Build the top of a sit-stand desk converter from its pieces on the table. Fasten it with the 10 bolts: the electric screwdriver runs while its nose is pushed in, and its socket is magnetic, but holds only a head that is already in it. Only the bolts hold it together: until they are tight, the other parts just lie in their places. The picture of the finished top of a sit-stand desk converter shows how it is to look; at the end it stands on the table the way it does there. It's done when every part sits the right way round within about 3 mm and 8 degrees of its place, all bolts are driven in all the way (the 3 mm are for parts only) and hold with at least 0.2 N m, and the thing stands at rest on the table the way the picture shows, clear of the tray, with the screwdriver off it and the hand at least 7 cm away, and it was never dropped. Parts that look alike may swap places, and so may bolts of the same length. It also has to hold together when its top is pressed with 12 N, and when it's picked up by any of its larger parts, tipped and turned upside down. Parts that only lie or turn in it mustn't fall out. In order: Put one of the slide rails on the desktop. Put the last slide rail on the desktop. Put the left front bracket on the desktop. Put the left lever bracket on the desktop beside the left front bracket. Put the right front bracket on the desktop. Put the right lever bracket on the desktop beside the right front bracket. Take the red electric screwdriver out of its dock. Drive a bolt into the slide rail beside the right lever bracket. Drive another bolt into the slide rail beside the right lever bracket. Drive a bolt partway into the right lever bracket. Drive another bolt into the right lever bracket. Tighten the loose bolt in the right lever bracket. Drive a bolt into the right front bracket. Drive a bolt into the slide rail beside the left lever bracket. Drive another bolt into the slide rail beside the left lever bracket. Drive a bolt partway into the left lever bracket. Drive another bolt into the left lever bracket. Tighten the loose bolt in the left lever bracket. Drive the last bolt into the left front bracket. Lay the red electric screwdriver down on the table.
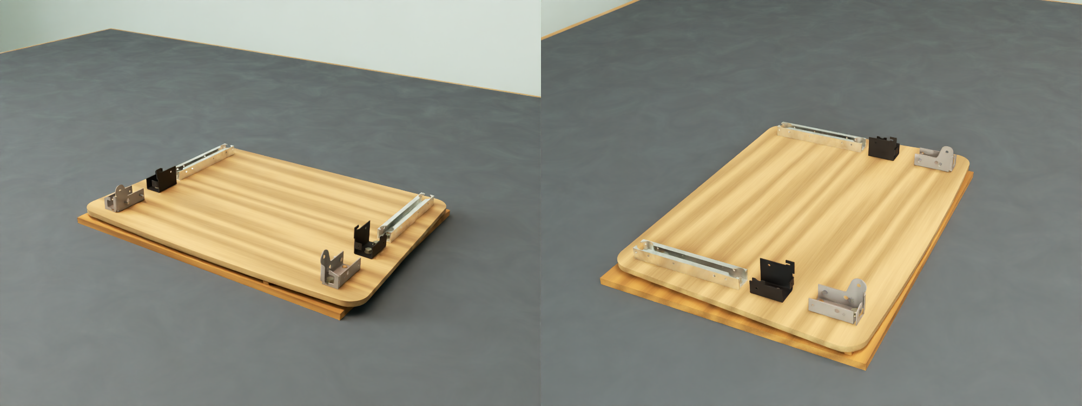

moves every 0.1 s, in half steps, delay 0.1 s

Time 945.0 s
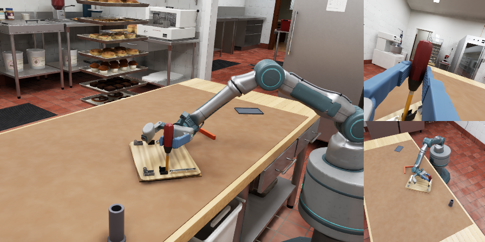C521 R489617501466489407406501534030e587565558

R506492485512500502500
R521490491509500517500
R527488501499500522500
R523490513488498518500
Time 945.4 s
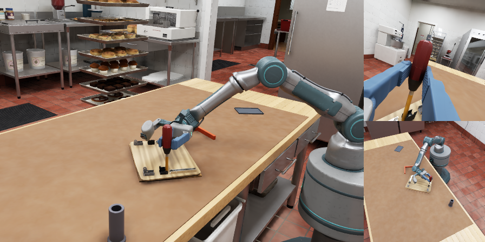C521 R489617498466497406406498534030e589562557

R515492522480498512500
R502494524477498501500
R490496522479498488500
R486496508490500485500
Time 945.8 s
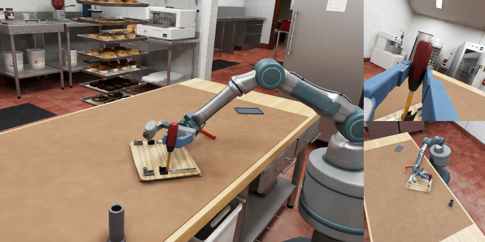C521 R492616502467483407406494534030e587566559

R491496491508502490500
R499494481516500495500
R501494489512500500500
R501496498
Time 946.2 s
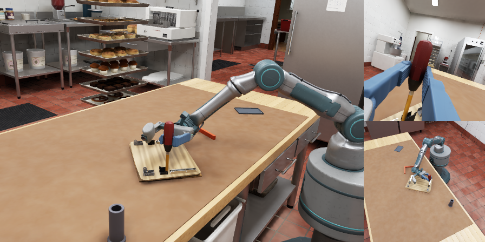C521 R490616501466486407406501534030e587565558

hold
hold
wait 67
R504488500
R504478500
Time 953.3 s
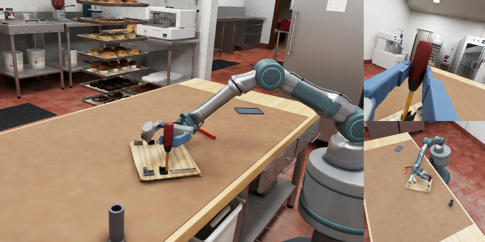C521 R489616501466488407406500534030e587565558

R503462502
R504454505
R513452518500504500500
R526460535498510499500
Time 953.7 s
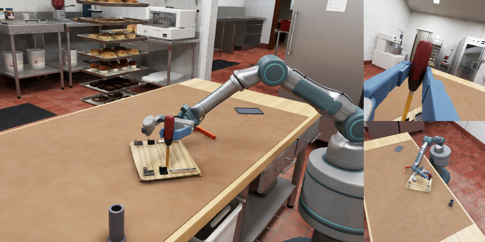C521 R490608502466488407406500534030e589561558

R543472563496518500500
R555486586495522502500
R561494600496524503500
R562498603497524501500
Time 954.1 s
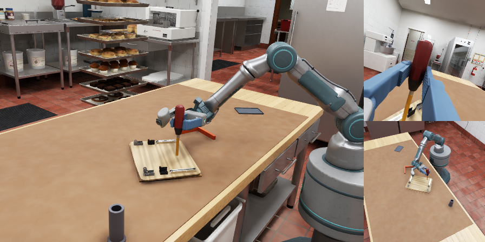C521 R499604517453485413412501548030e597549563

R564498602497526501500
R567496601496526503500
R568496600496526503500
R567498601496526503500
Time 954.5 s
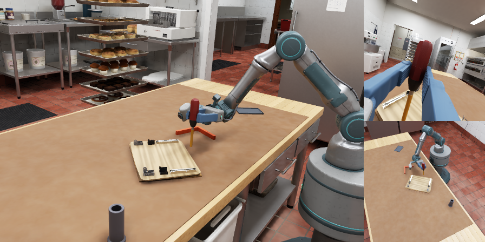C521 R513604538437483425423501564030e607539572

R568498600496526503500
R567498597496526503500
R567498597496528503500
R568498600497528501500
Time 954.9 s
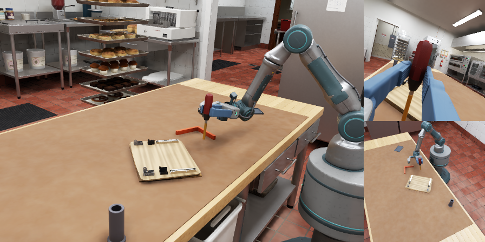C521 R527605559423481439438502578030e616533580

R570496601499528502500
R569494598499528502500
R567494597497528501500
R566494596496528503500
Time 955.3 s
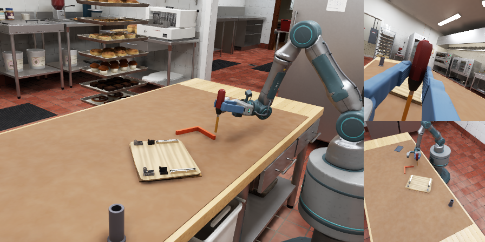C521 R542604580412480457456502590030e626529588

R566496599499530502500
R566498599499530502500
R565498593499528502500
R561498587499526502500
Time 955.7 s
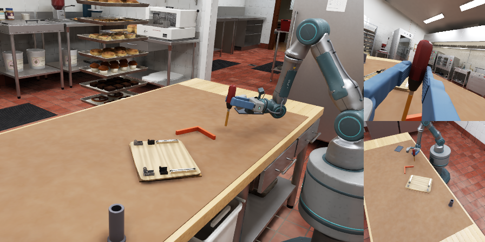C521 R556604601405479477476503597030e635526596

R562496590500528500500
R567496594500530500500
R570496596500530500500
R568496595500530500500
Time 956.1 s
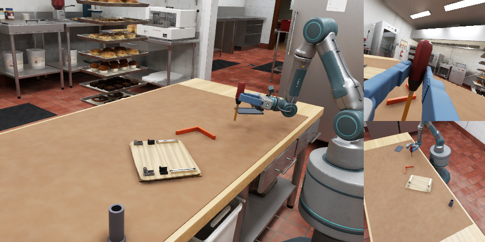C521 R570604620402480497496503600030e645525602

R566496596500530500500
R564496595498530499500
R561496596498530499500
R560496593500532500500
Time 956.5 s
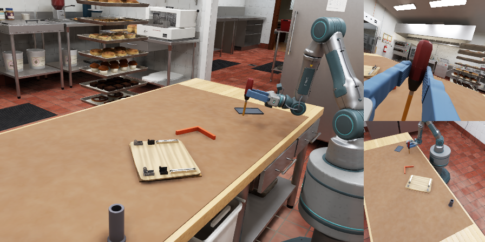C521 R584604640403481518517503598030e655525607

R560498593501532498500
R562498594499532497500
R564498595499530497500
R564498595499530497500
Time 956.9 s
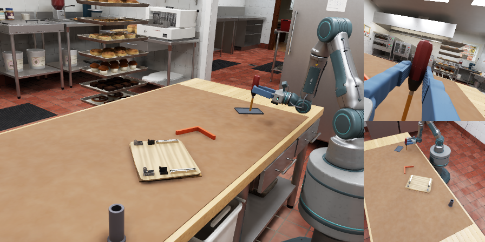C521 R597604660410482539539502592030e663524610

R565496598499532497500
R565496598499532497500
R564496595500532496500
R561500591500530496500
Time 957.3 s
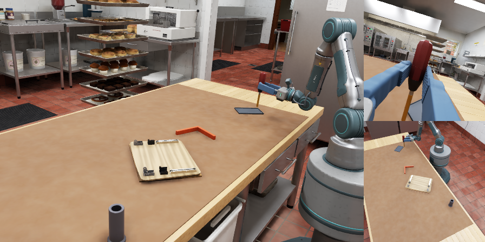C521 R611604680420485557558501581030e669525612

R553510578499526497500
R542524560498520499500
R524530534
R511528513500504500500
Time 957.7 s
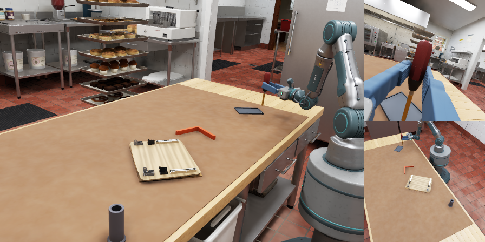C521 R621608695430487570570500571030e671527616

R503524502
R501520498
R499512497
R499506497
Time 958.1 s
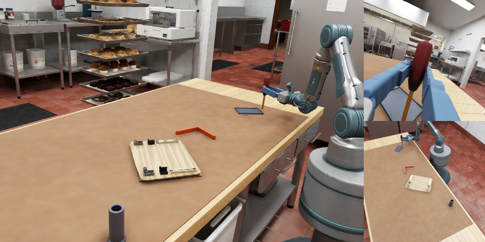C521 R622614696430487571571500570030e671532621

hold
R499498497
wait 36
R502500497
R506508497502502501500
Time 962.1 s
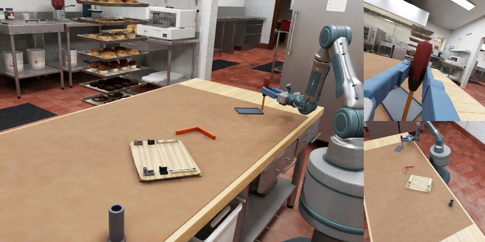C521 R622615696430487570571500570030e671533622

R506514497
R504512497
R499508497
hold
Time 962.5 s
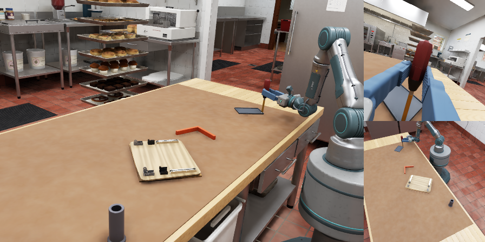C521 R623618696431486571572500570030e671535625

R497500496
R499498497
R498498499
hold
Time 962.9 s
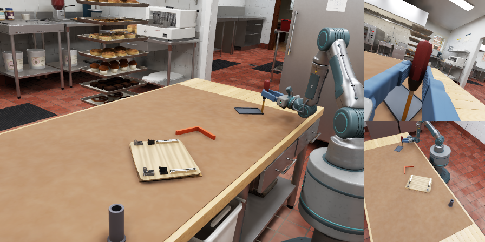C521 R622618696431486571572500570030e671536626

hold
R499496497
hold
hold
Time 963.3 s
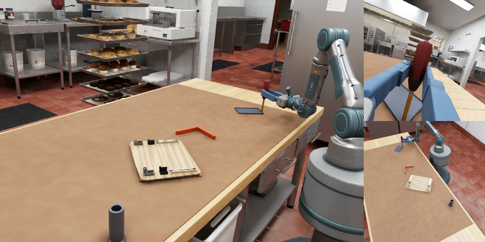C521 R622619696431486571572500570030e670536625

hold
hold
hold
hold
R497496498
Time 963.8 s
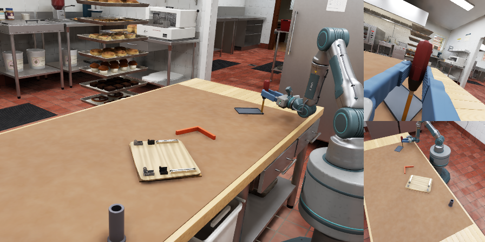C521 R622619696431486571572500570030e670536625

R494496499
R490496501
R490496501
R489496503
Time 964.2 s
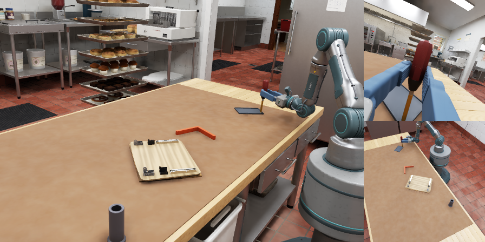C521 R620619697431486571572500570030e669536625

R490496501
R493498501
R497494498
R499488497
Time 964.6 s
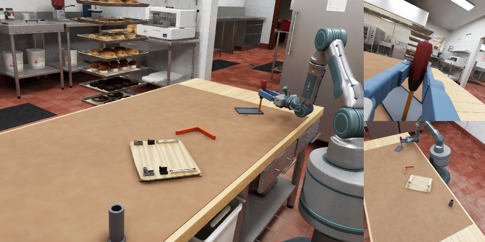C521 R619619697431486571572500570030e668536626

R499478497
R500468496
R500470496
hold
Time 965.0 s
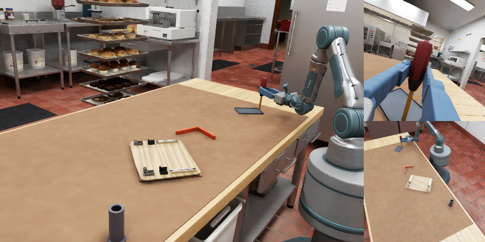C521 R618614697431486571572500570030e668534623

hold
hold
R501494498
hold
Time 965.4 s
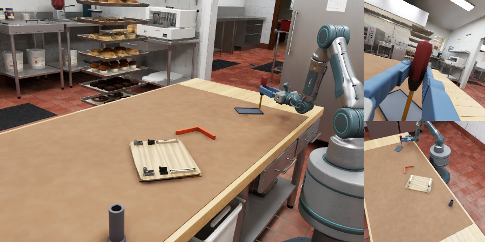C521 R618614697431486571572500570030e668533621

hold
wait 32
R498494499499496502500
R498492503495488502500
R490492513487470502500
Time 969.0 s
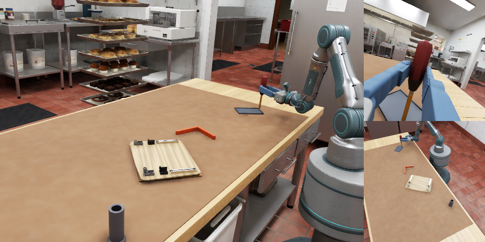C521 R618613698428487568569502573030e670532621

R479494525477450501500
R466502532469438494500
R456510530466434483500
R445516524465440472500
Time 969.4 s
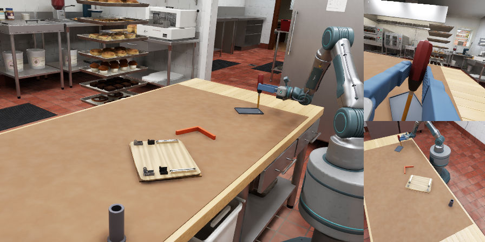C521 R611614704406501534533517593030e675536626

R436520517470448460500
R432524508475456454500
R434530500483466449500
R439534494489476446500
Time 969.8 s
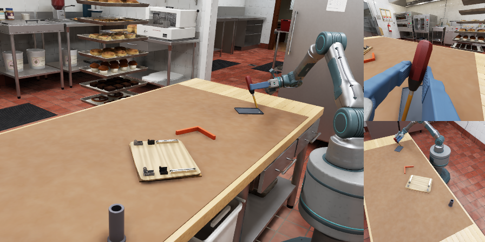C521 R599620706405531500509529595030e671541630

R446534490497486443500
R453536490507494442500
R461534492515502444500
R469530494521508450500
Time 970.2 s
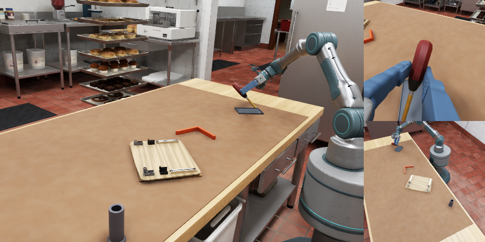C521 R588629705426567492513525596030e660542629

R477526496526512457500
R486522497524512470500
R497518496516508484500
R509516496508504493500
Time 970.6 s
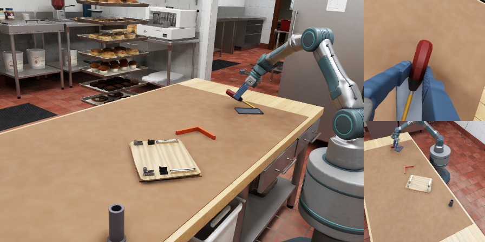C521 R583635705448585510524504597030e651536621

R515514494
R513512493
R508508493
R506504494
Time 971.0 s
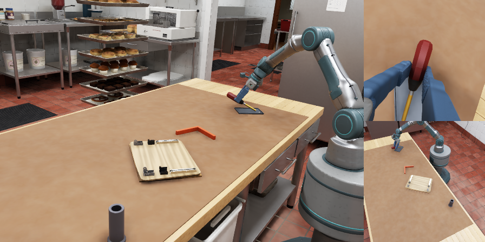C521 R586638705449585512525501597030e651536620

hold
hold
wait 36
R504496497
R512500500500502500500
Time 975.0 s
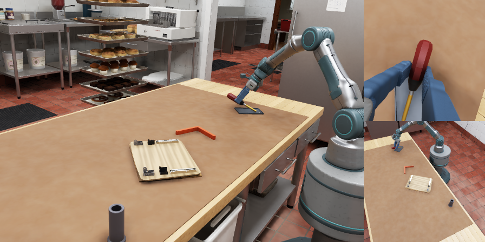C521 R586639705449585512525501597030e651536620

R516502500
R514502499
R509500496
R505498496
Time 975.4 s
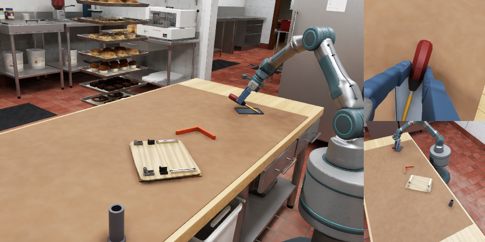C521 R589640705450586513526501597030e652536620

hold
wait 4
R503496499500500500500
R505496498
R506496497499500497500
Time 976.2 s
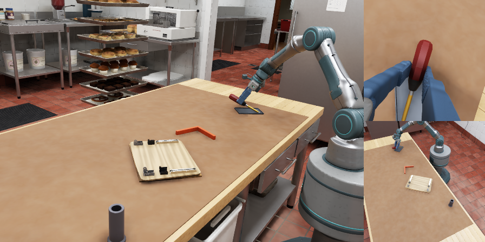C521 R589640705450586512526501597030e653536620

R506498494
R504498493
R505498491
R506498494499500497500
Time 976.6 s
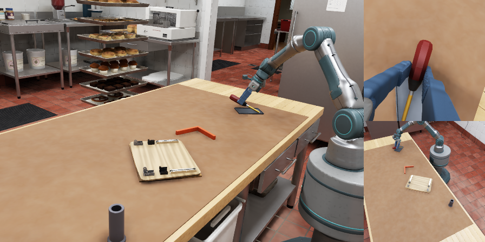C521 R590641704452587512526501597030e653535620

R506498497
R505496498
R509496496
R508496493
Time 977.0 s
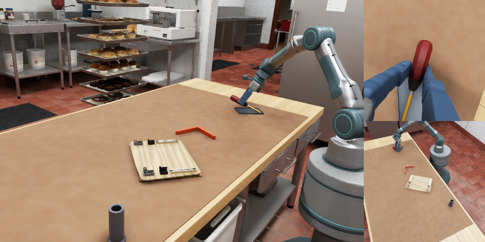C521 R591641704453587512526501597030e653535620

R508496493500500500500
R505498496499500497500
R501500498498500495500
R499500497
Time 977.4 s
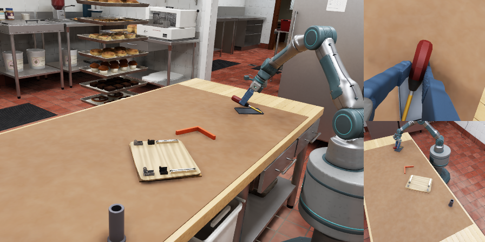C521 R593641703453588511526501596030e653535620

hold
hold
hold
hold
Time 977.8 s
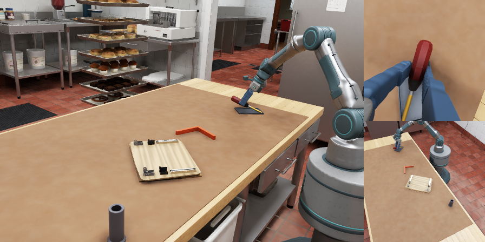C521 R593642703455589511526501596030e653535620

hold
hold
R502496497
hold
hold
hold
R502496497
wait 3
R502496497496500500500
R500498496485496503500
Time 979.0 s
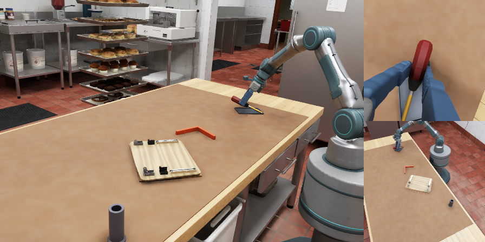C521 R593642703455589511526502597030e653535620

R498500495476492507500
R497500496470488509500
R500500496478490506500
R501496498500500500500
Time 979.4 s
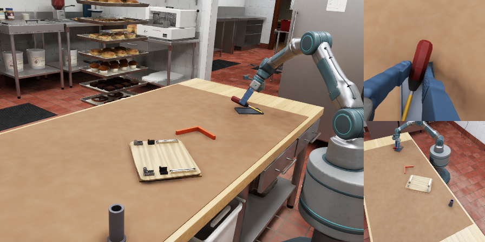C521 R592643703451587492520520596030e653541626

R503492499522508494500
R503490499532512492500
R504490500533512491500
R504490500533512491500
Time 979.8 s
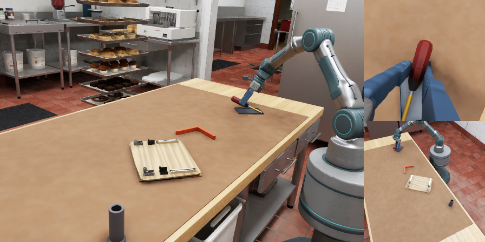C521 R593642703455589508525504597030e653537622

R503490499532512492500
R503490499532512492500
R503492499524510493500
R499496497500500500500
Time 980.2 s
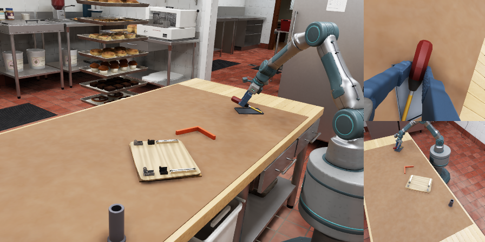C521 R593641703462587532533480592030e652530613

R499500497478492506500
R501502498470490509500
R497500496469488510500
R498500495469488510500
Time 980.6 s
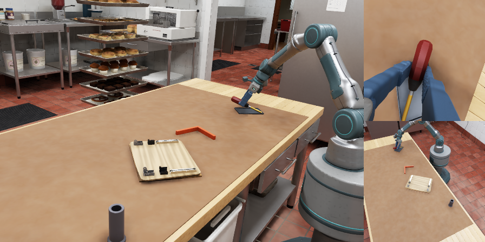C521 R593642703458589518529495596030e652532616

R498498495473490508500
R500498496485494503500
R498496495
R495492497
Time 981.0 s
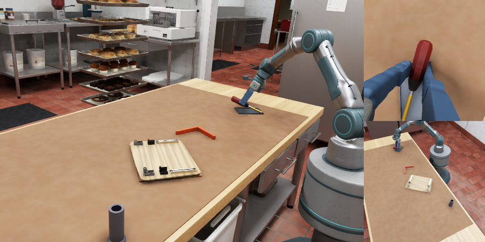C521 R593643703454589501523511597030e653538624

R490486501
R482484504502500501500
R476482505503500502500
R471480507504502500500
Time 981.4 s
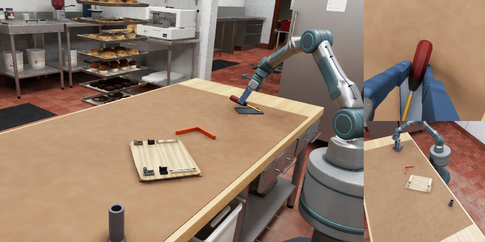C521 R590641704453588502523510597030e652539624

R474482506
R486488501503502499500
hold
hold
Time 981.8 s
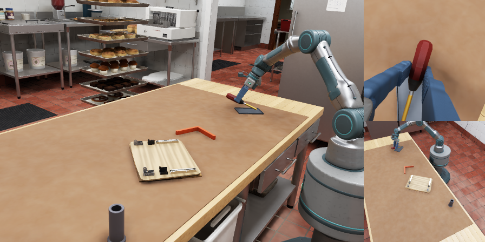C521 R585639705454589504525508597030e650539623

hold
hold
hold
hold
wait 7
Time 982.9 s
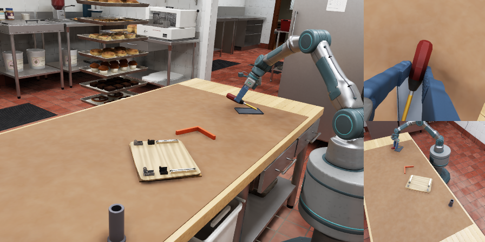C521 R586639705454589505525508597030e650539623

hold
hold
hold
hold
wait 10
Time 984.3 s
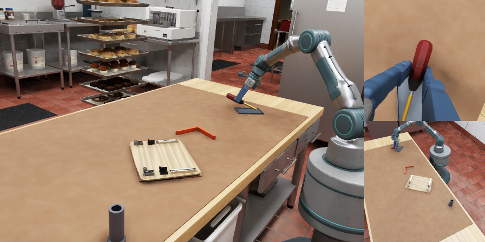C521 R586639705454589505525508597030e650539623

hold
hold
hold
hold
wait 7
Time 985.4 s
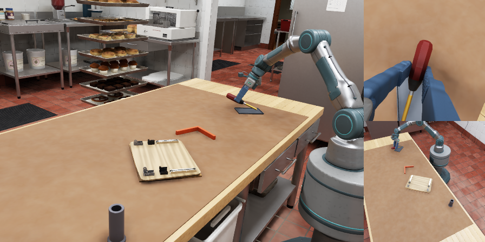C521 R586639705454589505525508597030e650539623

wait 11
R501494498
R498484492
R491472483
R483456470500498500500
